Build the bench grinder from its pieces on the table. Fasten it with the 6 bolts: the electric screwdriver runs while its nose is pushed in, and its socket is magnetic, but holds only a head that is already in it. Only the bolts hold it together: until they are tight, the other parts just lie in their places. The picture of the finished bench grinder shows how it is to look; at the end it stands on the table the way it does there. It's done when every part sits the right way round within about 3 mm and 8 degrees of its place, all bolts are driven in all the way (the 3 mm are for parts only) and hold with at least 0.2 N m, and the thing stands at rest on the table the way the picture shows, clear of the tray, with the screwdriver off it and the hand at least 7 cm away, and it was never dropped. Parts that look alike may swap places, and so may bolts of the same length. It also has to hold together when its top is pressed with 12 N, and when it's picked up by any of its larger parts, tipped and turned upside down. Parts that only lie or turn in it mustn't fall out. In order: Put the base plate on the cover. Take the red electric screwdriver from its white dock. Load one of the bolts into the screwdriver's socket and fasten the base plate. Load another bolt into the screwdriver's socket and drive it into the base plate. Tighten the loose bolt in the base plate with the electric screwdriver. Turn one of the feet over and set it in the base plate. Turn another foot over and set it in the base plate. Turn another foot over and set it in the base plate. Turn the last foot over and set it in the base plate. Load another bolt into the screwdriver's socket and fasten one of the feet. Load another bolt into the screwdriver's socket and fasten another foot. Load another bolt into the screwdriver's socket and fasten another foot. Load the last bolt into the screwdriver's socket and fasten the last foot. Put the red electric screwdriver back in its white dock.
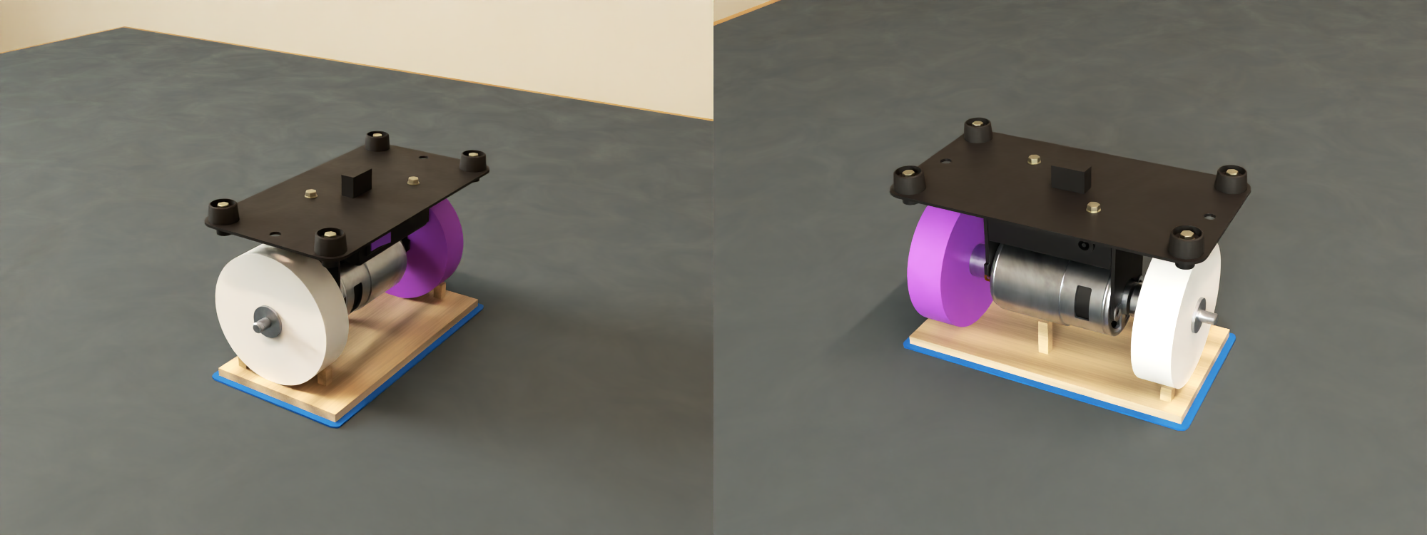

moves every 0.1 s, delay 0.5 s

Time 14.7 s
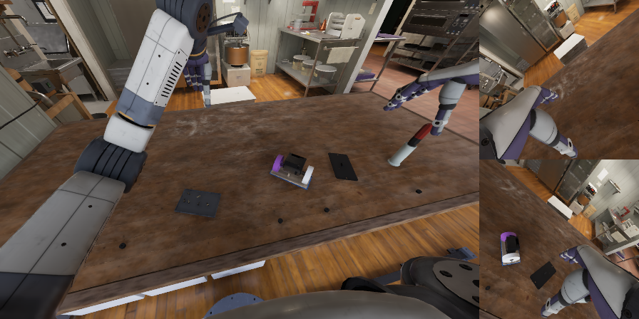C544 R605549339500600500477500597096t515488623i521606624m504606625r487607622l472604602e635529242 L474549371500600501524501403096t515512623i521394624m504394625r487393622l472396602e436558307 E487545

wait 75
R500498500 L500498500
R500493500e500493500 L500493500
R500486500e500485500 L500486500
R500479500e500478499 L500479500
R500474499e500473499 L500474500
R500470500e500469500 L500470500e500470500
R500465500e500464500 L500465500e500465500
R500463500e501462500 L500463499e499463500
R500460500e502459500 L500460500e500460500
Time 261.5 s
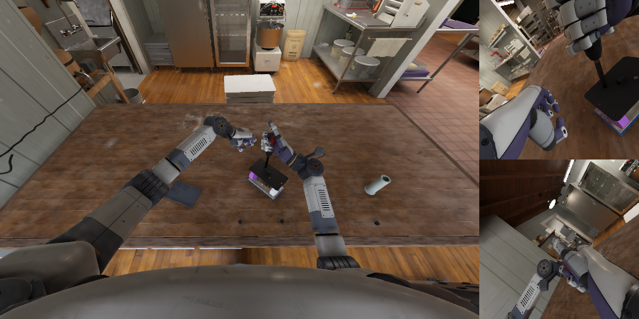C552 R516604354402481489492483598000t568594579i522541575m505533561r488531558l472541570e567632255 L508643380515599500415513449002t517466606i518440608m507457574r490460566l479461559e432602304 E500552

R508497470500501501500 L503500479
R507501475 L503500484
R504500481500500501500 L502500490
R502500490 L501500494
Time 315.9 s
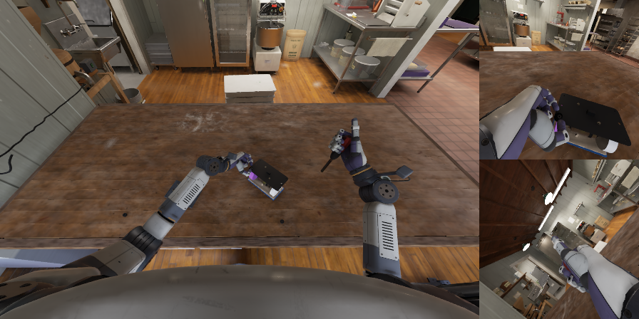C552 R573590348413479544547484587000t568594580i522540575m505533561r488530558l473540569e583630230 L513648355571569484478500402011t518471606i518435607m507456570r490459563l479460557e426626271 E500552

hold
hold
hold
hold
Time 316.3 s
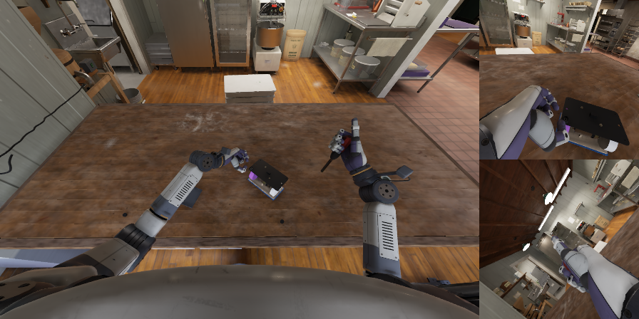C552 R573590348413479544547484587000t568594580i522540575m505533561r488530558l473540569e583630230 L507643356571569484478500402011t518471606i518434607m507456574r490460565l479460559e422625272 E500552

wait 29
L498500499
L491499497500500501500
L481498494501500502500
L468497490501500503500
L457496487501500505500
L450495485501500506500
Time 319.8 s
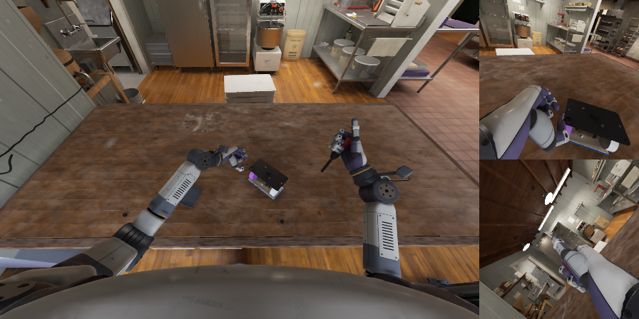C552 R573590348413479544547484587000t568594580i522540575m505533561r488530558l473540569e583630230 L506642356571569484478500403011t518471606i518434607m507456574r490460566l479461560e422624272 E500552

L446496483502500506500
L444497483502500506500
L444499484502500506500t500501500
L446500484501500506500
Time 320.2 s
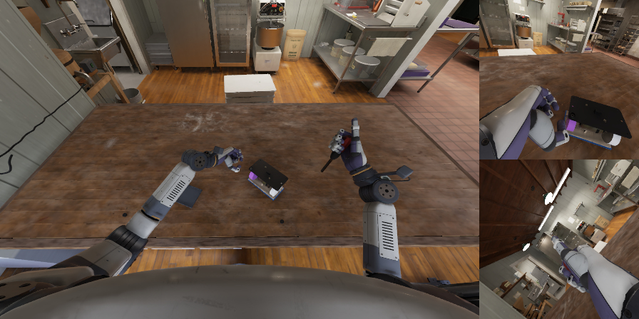C552 R573590348413479544547484587000t568594580i522540575m505533561r488530558l473540569e583630230 L498641354569571485478500402011t518471606i518434607m507456574r490460566l479461560e413623268 E500552

L447501484501500506500
L446502483501500506500
L445504482501501506500
L445506482501501506500
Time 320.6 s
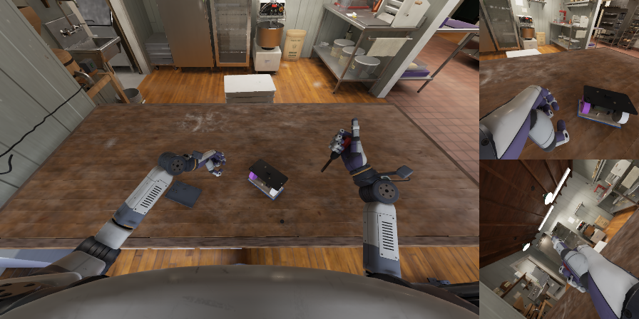C552 R573590348413479544547484587000t568594580i522540575m505533561r488530558l473540569e583630230 L477640348562577487478501402011t518471606i518434607m507456574r490460566l479461560e398618259 E500552

L446507483502500506500t499500500i499499500
L447507484502500506500
L447508484501500506500
L447510484501500506500e483476476
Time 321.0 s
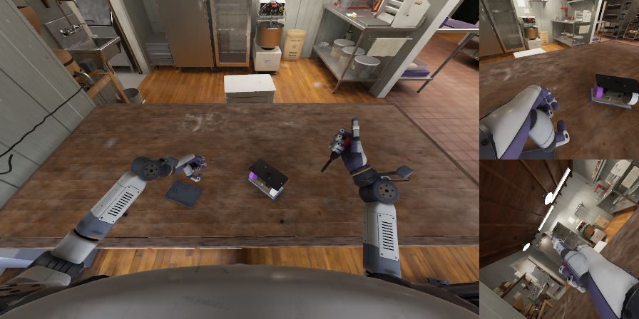C552 R573590348413479544547484587000t568594580i522540575m505533561r488530558l473540569e583630230 L456641341556582489479501402012t518472606i518434607m507456574r490460566l479461560e384610249 E500552

L447513483501500506500
L446514482502500506500
L447514483502500506500
L448516483501500506500
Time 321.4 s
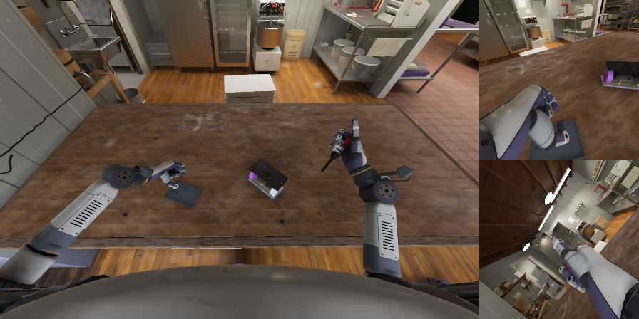C552 R573590348413479544547484587000t568594580i522540575m505533561r488530558l473540569e583630230 L435644335549587490478502402012t517472606i517434607m507456574r490460566l479461560e373599239 E500552

L448517484501500506500
L447518485501500506500
L448519486501500506500
L448521486501500506500
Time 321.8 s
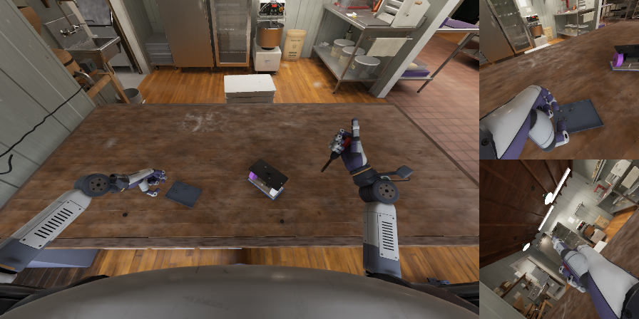C552 R573590348413479544547484587000t568594580i522540575m505533561r488530558l473540569e583630230 L414648328542590492478502402012t517472606i517433607m507456574r490460566l479461560e369591230 E500552

L448522486501500506500
L451521486502500506500
L456518487502500506500
L468514489501500504500
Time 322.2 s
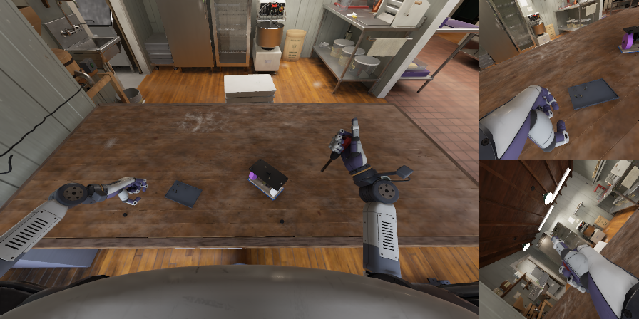C552 R573590348413479544547484587000t568594580i522540575m505533561r488530558l473540569e583630230 L396654323536593494478502403012t517472606i517433607m507456574r490460566l479461560e368589225 E500552

L479509493500500503500
L490504497
hold
L500500500
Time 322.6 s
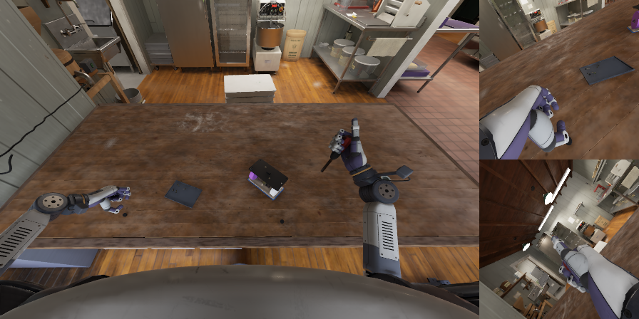C552 R573590348413479544547484587000t568594580i522540575m505533561r488530558l473540569e583630230 L376662318529596495478502403012t517472606i517433607m507456574r490460566l479461560e371592222 E500552

hold
hold
hold
hold
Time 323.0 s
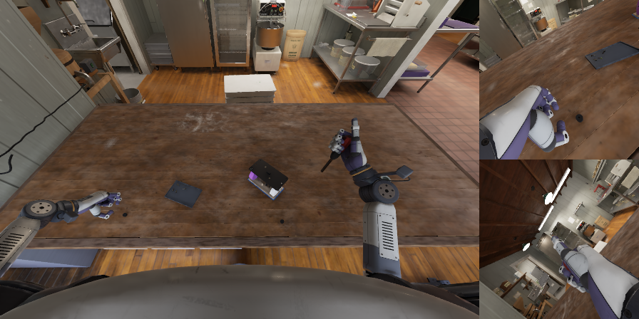C552 R573590348413479544547484587000t568594580i522540575m505533561r488530558l473540569e583630230 L367666315525597496478502403012t517472606i517433607m507456574r490460566l479461560e372593222 E500552

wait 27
L500500499501500502500
L501500498502500506500
L504501496503500513500
L506501495505500521500e494481481
L508501495506500526500
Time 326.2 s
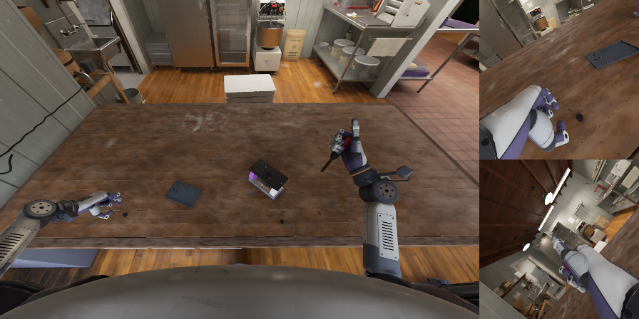C552 R573590348413479544547484587000t568594580i522540575m505533561r488530558l473540569e583630230 L367666315525597496478501403012t517472606i517433607m507456574r490460566l479461560e372593222 E500552

L509500496507500526500e501490480
L510500496508501525500e520520475
L509501496508501527500e541545469
L508502495508500530500
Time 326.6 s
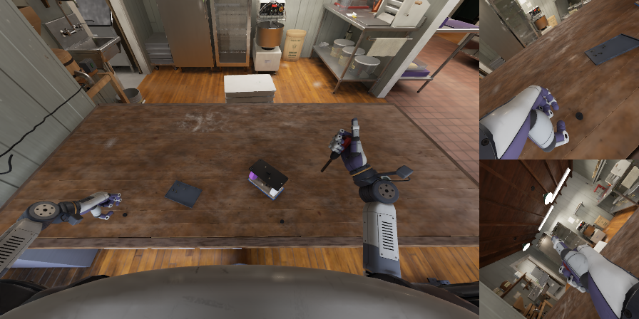C552 R573590348413479544547484587000t568594580i522540575m505533561r488530558l473540569e583630230 L367667314510600499477501403012t517472606i517433607m507456574r490460566l479461560e371590217 E500552

L508502496508500531500
L508503496508500531500
L507504496508500530500
L507506495507500527500
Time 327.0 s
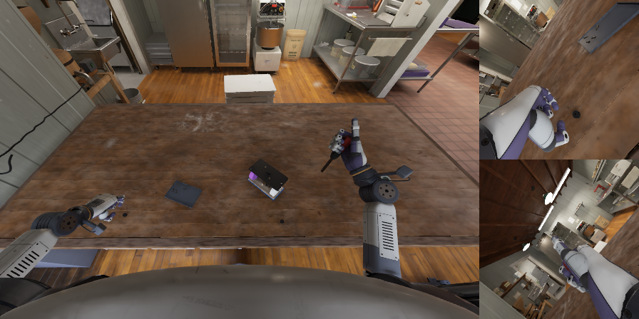C552 R573590348413479544547484587000t568594580i522540575m505533561r488530558l473540569e583630230 L370667312476597509475503403012t517472606i517433607m507456574r490460566l479461560e377594208 E500552

L505507496505500520500
L503509498503500513500
L501508500
L500508500
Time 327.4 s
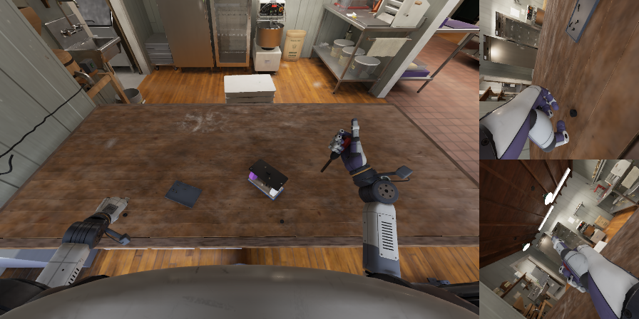C552 R573591348413479544547484587000t568594580i522540575m505533561r488530558l473540569e583630230 L371667311441578519474504403012t517472606i517433607m507456574r490460566l479461560e400613200 E500552

L500504499500500501500
hold
hold
hold
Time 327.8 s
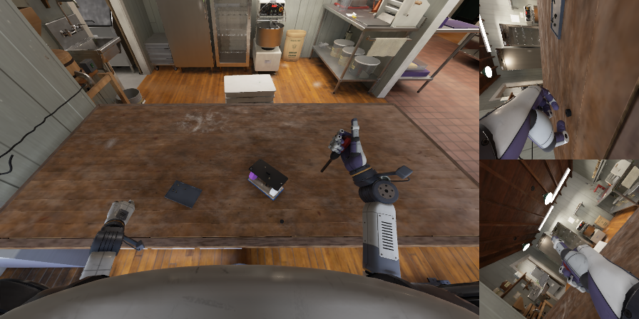C552 R573591348413479544547484587000t568594580i522540575m505533561r488530558l473540569e582630230 L373669311427564523474504404012t517472606i517433607m507456574r490460566l479461560e416621199 E500552

hold
L499501500
L499503500
L499504500
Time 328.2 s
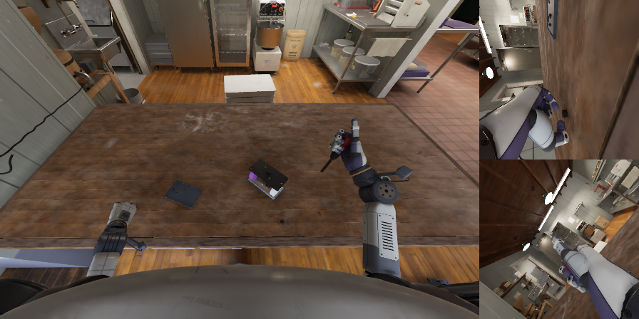C552 R573591348413479544547484587000t568594580i522540575m505533561r488530558l473540569e582630230 L373670311426563523474503404012t517472606i517433607m507456574r490460566l479461560e417621199 E500552

L500505500
L500504500
L500504500
L500503500
hold
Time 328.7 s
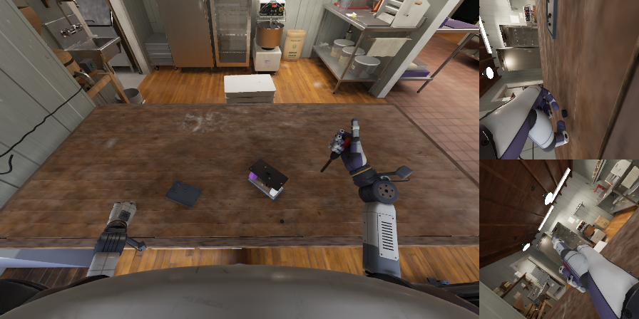C552 R573591348413479544547484587000t568594580i522540575m505533561r488530558l473540569e583630230 L372671311426563523474504404012t517472606i517433607m507456574r490460566l479461560e417621199 E500552

L500502500
hold
L500502500
L500502499
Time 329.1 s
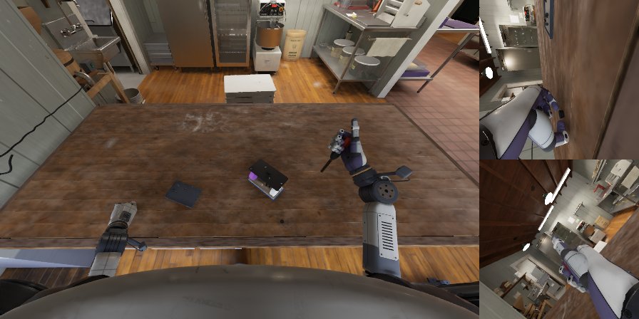C552 R573591348413479544547484587000t568594580i522540575m505533561r488530558l473540569e583630230 L372673311426564522474503404012t517472606i517433607m507456574r490460566l479461560e418622200 E500552

L500503499
L500500500t501501500
Lt502501501
hold
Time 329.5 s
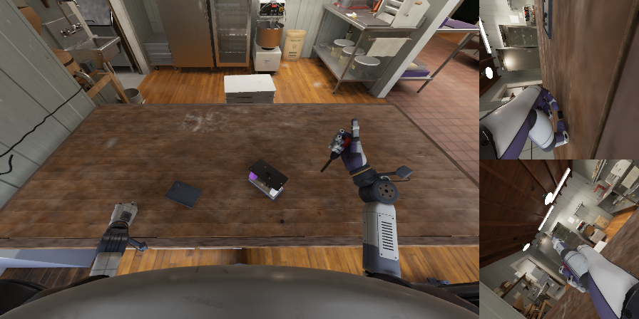C552 R573591348413479544547484587000t568594580i522540575m505533561r488530558l473540569e583630230 L373673311426564523474504404012t517472606i517433607m507456574r490460566l479461560e418622200 E500552

hold
Lt502501501
hold
hold
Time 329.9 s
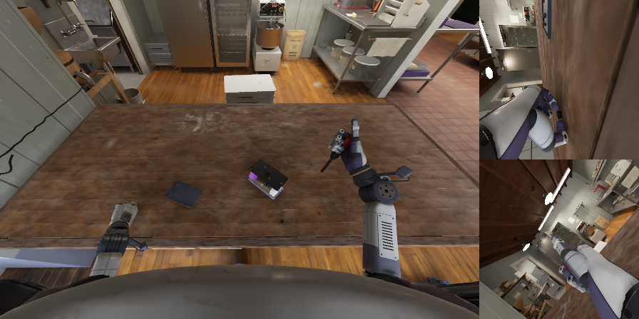C552 R573591348413479544547484587000t568594580i522540575m505533561r488530558l473540569e583630230 L373673311426564522474503404013t517473606i517433607m507456574r490460566l479461560e418622200 E500552

L499504499
L499506499t501500500
Lt500497499i500502499m500500499r500500499l500500499
L499505500t502495499i501505499m500500497r500500497l501500497
Lt502495499
Li501504499m500500497r500500497l501499497
Lt502497500i501503499m500500497r500500497l501499497
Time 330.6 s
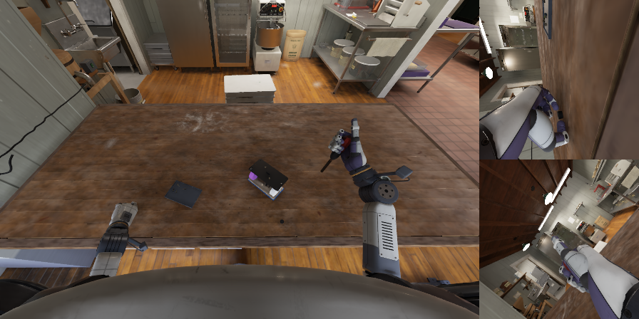C552 R573591348413479544547484587000t568594580i522540575m505533561r488530558l473540569e582630230 L373673311426563523473504404012t517472606i517433607m507456574r490460566l479461560e418622200 E500552

Lm500500497
Lt501498500i500503500m500500497r500500497l500500498
Lt501498500i500503500m500500497r500500497l500500498
Lt501497500i500504500m500500497l500500498
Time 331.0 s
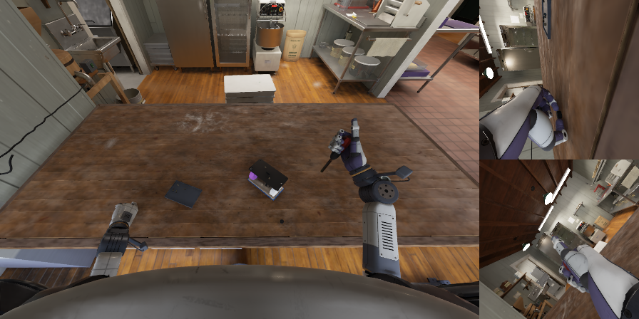C552 R573591348413479544547484587000t568594580i522540575m505533561r488530558l473540569e582630230 L372674311426563523473504404007t516468605i518436606m507456571r490460563l479461557e418623200 E500552

Lt502497500m500500497r500499497l500499498
Lm500500497
Lt502497499i501504499m500499498l500499499
Lr499499499l500499499
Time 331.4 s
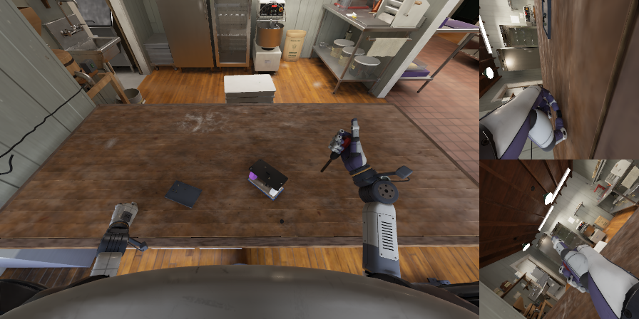C552 R573591348413479544547484587000t568594580i522540575m505533561r488530558l473540569e582630230 L372674311426563523473504404004t516466604i518438606m507456567r490460560l479460554e418622200 E500552

Lm500499499
Lt501498500r499499499
L499503498t501499501i500503500r500498499
L499502498m500500501r500499500
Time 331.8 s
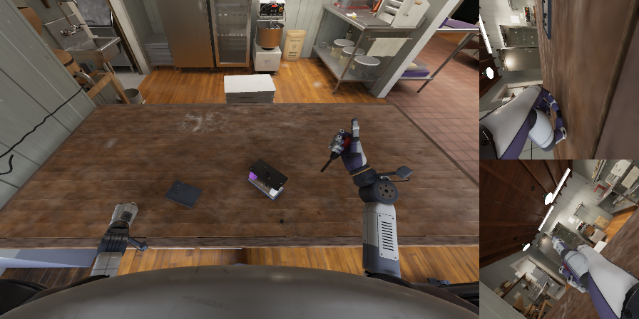C552 R573591348413479544547484587000t568594580i522540575m505533561r488530558l473540569e582630230 L372674311426563523473504404003t516465605i518438606m507456563r490459557l479459552e418623200 E500552

L498500499499500498500t501500501i500502500m500500502r500500501l500500501
L498498499498500495500m500501503r500501502l500501502
L498496500497500488500m500501503r500501503l501501503
L498495501495500482500m500501503r500501503
L499496501494500476500m500500503
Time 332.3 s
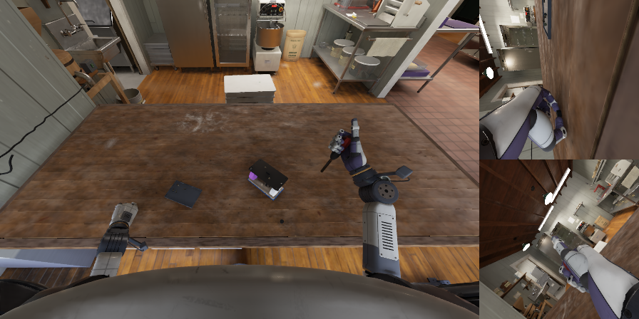C552 R573591348413479544547484587000t568594580i522540575m505533561r488530558l473540569e582630230 L372674311426563523473504404003t517465605i518438606m507455563r490458556l478459551e418622200 E500552

L499497500493500473500r500500502l500500502
L499498500492500471500m500500502
L499498500492500471500i500501500
L499499500492500472500r500500501e447450524
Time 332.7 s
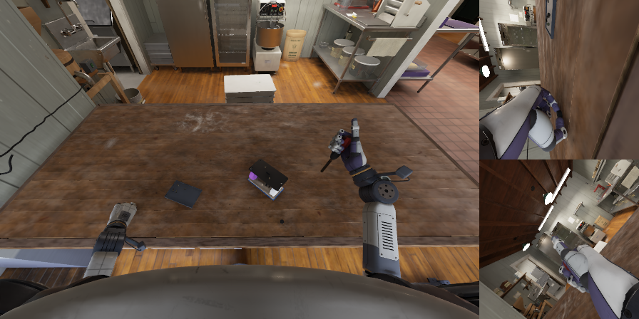C552 R573591348413479544547484587000t568594580i522540575m505533561r488530558l473540569e583630230 L372673311431569521474504404004t517466606i518438607m507456565r490458558l478459553e412620199 E500552

L500500500493500474500
L499501500493500475500m500500501l500501501e463457529
L498501501494499477500e479477523
L498500501494499476500
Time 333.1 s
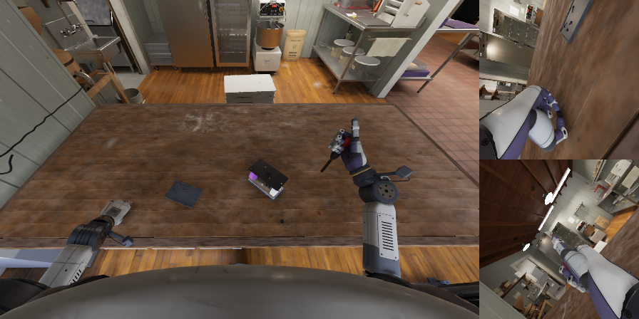C552 R573591348413479544547484587000t568594580i522540575m505533561r488530558l473540569e583630230 L373673311462591513475503403004t517467606i518439607m507456569r490459561l479460555e383601205 E500552

L500500501494499474500
L501500500493500472500
L501501501493500472500
L501501501494500474500
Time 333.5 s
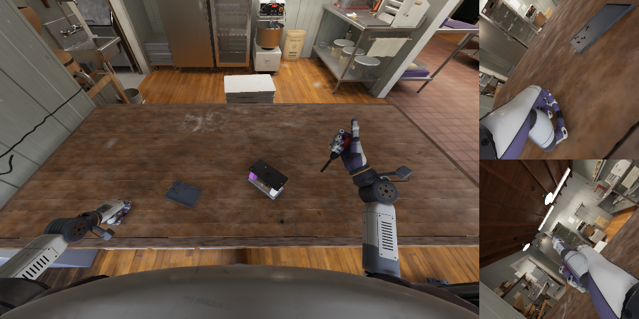C552 R573591348413479544547484587000t568594580i522540575m505533561r488530558l473540569e583630230 L374674310494600503476502403004t517466606i518438608m507456569r490459562l478460556e369586215 E500552

L501501501495500480500
L501500500496500486500
L500499500498500493500
L500500500
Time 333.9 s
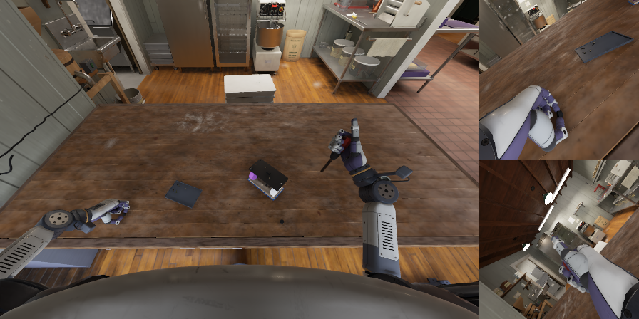C552 R573591348413479544547484587000t568594580i522540575m505533561r488530558l473540569e583630230 L374674310523597496478501403004t517466606i518438608m507456570r490459562l478461556e371591219 E500552

hold
hold
hold
hold
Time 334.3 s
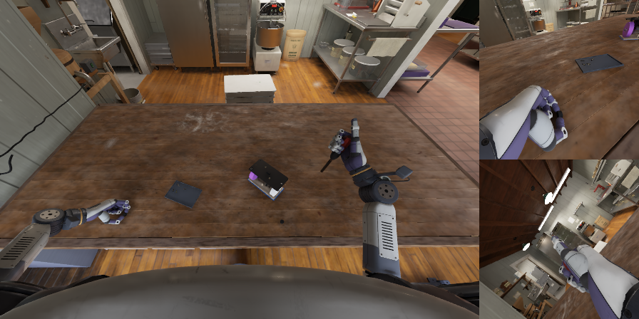C552 R573591348413479544547484587000t568594580i522540575m505533561r488530558l473540569e583630230 L376674310549586489478500403004t517466606i518438608m507456570r490459562l478461556e374598226 E500552

L499501499
L499502499
hold
L500502500
L500502500
L501503500
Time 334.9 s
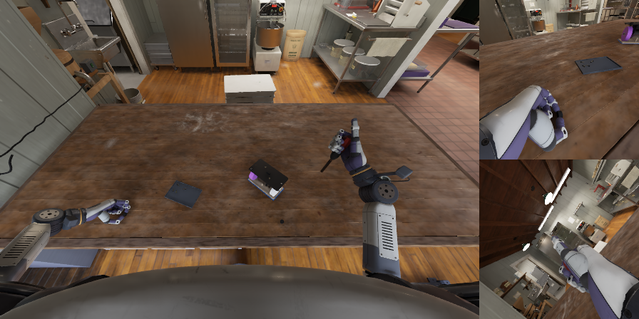C552 R573591348413479544547484587000t568594580i522540575m505533561r488530558l473540569e583630230 L376674310551585489478500402004t517466606i518438608m507456570r490459562l478461556e374598227 E500552

L500503500
L500500500t499499500
hold
hold
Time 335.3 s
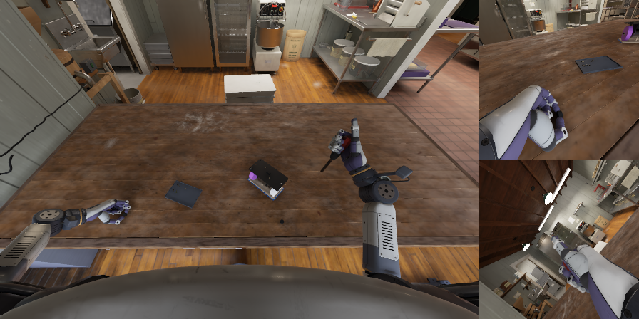C552 R573591348413479544547484587000t568594580i522540575m505533561r488530558l473540569e583630230 L376674310551585489478500402004t517466606i518438608m507456570r490459562l478461556e374599227 E500552

hold
hold
hold
hold
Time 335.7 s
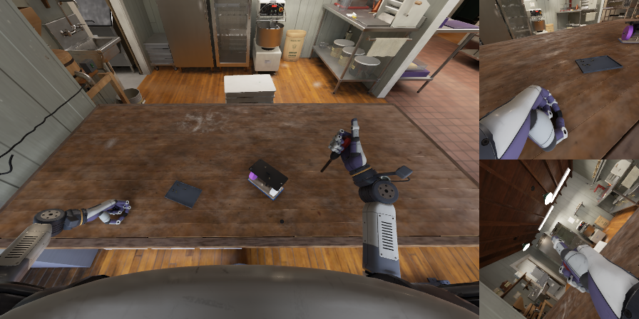C552 R573591348413479544547484587000t568594580i522540575m505533561r488530558l473540569e582630230 L376675310551585489478500402004t518466606i518438607m507456570r490459562l478461556e374599227 E500552

hold
Lt499500500i500501500
Lt500503501i500498500
Lt500504500i500496500
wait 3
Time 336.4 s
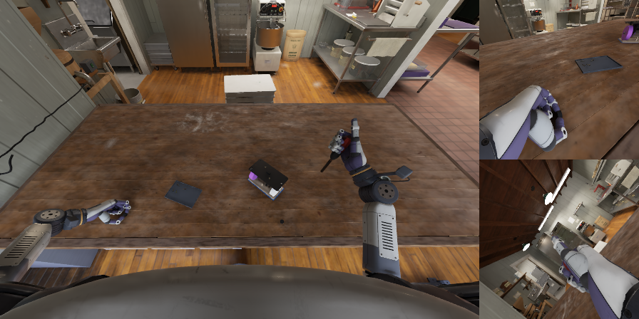C552 R573591348413479544547484587000t568594580i522540575m505533561r488530558l473540569e582630230 L376675310551585489478500402004t517466606i518438607m507456570r490459562l478461556e374599227 E500552

hold
Lt500501501
hold
Lt500502501
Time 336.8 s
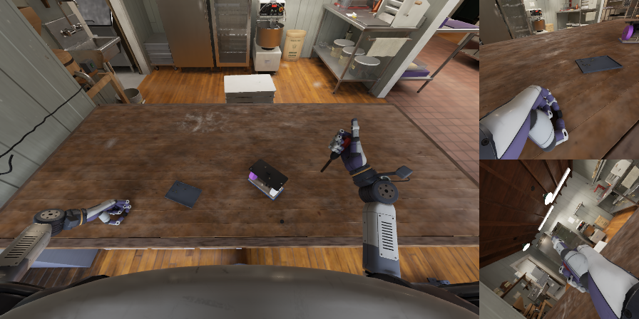C552 R573591348413479544547484587000t568594580i522540575m505533561r488530558l473540569e583630230 L376675310551585489478500402009t517469606i518434608m507456570r490459562l478461556e374599227 E500552

hold
Lt499501500
Lt499501500
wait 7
Lt499500501
hold
hold
L501501500501500504500
L502501500502500509500t499500500
L503501500504500517500
L503501500506500523500
L503500500508500528500
L502500500508500529500
L501499501507501527500
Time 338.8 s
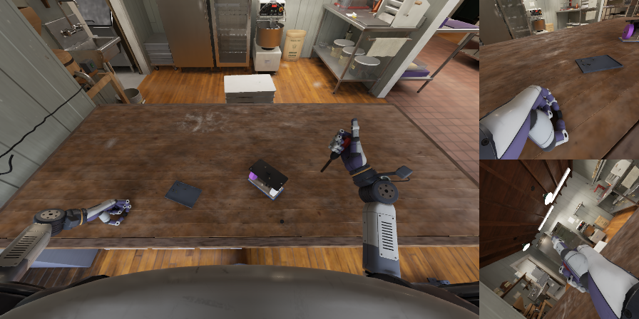C552 R573591348413479544547484587000t568594580i522540575m505533561r488530558l473540569e582630230 L376675310546588489478500402010t517471606i518434608m507456570r490459562l478461556e374598225 E500552

L502499501507501523500
L504498501507501522500t501501500m500500501r500500501l500500501e512512481
L503499500508501523500m500500503r500500502l500500502e534541468
L501499499508500527500m500500503
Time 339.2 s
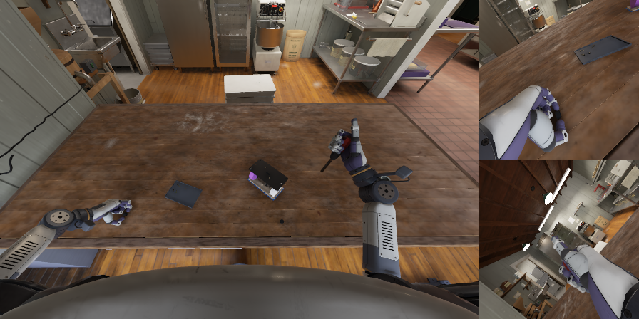C552 R573591348413479544547484587000t568594580i522540575m505533561r488530558l473540569e582630230 L375675310514599497478501403010t516470606i518434608m507456570r490459562l478461556e370589218 E500552

L500499499508500529500m500500503r500500502
L500500500508499531500l501500501
L500500501508500531500
L501500500507500530500r500501501
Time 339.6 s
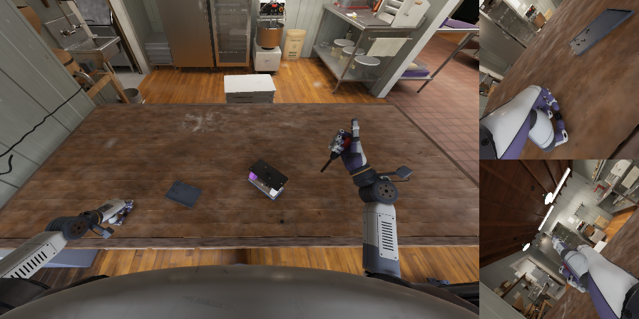C552 R573591348413479544547484587000t568594580i522540575m505533561r488530558l473540569e583630230 L376674311484599507476503403010t517471606i518434608m507456571r490459563l478461557e373591211 E500552

L501500499506500524500l500500501
L501501499504500518500r500501501
L499502500502500511500
L499502500501500505500
